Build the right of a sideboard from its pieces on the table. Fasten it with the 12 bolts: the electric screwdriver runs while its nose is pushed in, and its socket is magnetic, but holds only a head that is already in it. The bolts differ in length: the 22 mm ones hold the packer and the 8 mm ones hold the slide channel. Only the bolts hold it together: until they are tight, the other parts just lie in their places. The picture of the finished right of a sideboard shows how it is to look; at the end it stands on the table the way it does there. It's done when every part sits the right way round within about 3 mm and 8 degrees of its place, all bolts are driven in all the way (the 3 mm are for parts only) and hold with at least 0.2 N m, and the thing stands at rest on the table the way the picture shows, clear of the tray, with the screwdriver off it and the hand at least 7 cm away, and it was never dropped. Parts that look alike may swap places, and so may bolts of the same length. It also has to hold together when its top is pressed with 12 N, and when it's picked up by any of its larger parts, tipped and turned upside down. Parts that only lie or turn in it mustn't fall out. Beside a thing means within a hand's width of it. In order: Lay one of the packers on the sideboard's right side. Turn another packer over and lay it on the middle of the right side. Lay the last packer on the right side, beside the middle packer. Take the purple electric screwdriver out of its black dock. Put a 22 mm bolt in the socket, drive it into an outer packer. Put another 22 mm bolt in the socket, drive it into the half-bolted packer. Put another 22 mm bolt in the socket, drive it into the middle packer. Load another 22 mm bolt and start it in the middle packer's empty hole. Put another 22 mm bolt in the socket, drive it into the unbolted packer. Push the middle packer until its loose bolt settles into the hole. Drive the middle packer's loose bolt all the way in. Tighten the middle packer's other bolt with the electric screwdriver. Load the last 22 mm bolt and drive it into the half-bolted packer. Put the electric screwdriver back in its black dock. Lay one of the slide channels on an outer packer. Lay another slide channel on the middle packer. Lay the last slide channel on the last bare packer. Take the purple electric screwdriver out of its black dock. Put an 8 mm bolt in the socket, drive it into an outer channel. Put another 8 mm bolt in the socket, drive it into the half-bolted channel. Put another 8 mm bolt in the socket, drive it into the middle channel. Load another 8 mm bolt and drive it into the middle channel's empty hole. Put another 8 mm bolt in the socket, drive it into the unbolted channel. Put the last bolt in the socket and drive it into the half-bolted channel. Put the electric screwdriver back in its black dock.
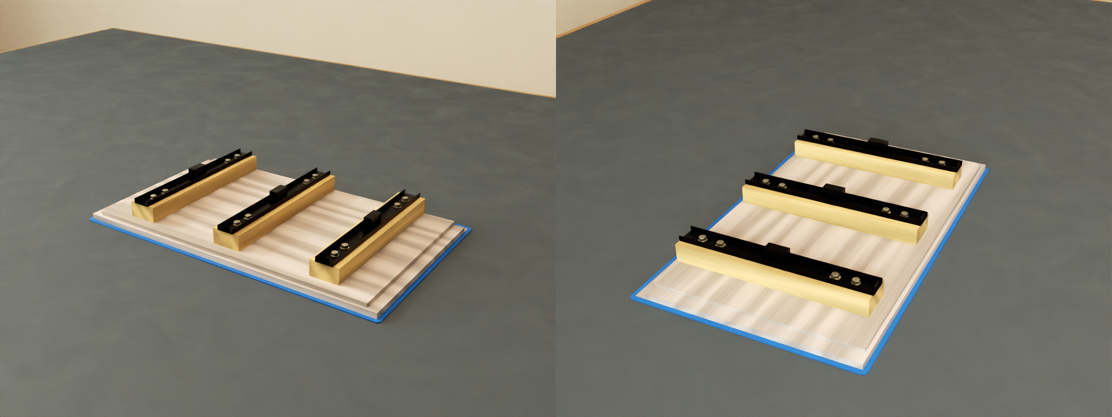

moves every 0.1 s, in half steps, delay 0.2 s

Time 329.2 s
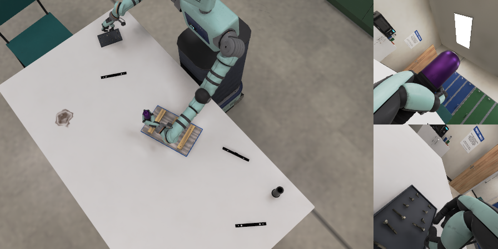C570 R346970587488599497405488472001t515529591i515550592m505536563e431927641 L419930430479481596595519525000t531449587i517471565m504474563e499930449

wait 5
Lt497488492
hold
hold
Lm501490482
R502502496500492500500
R502512492502478499500 Li500491476
R501520490502468499500 Lt498489494
R501520490499468498500
R501516493500476500500
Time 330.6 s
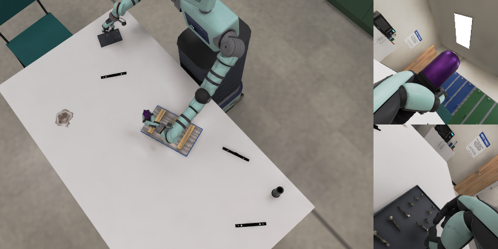C570 R346973585489599496410488458001t515529591i515550592m505536563e429924642 L419930430479481596595519525000t531448587i516471565m505474563e499930449

R502514496500488500500 Li501491476
R502512499500496500500 Lm500490482
R502504499
hold
